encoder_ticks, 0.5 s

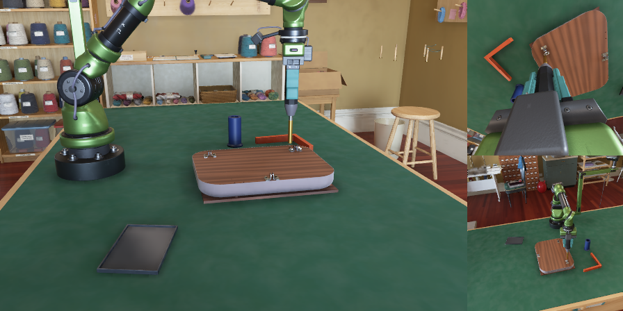R joints 14 37 12 67 -35 92 -16, 511 -64 189, 0 0 -100, -25 -97 0, 32. Camera 200 -1078 375, 15 94 -32, 99 -16 -1
2207,2464,2182,2809,1654,3092,1867,32

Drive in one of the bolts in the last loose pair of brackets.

2209,2465,2182,2825,1663,3070,1876,1
